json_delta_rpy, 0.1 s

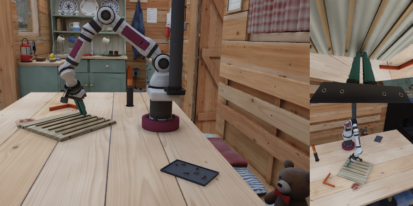R 356 -115 801, -19 -48 -86, 86 -50 9, 6. Camera 188 1221 1149, -13 -97 -22, -99 12 2

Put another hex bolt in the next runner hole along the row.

{"arm": {"position": {"x": 0.0, "y": 0.0, "z": -1.3}, "grip": 0.00}}
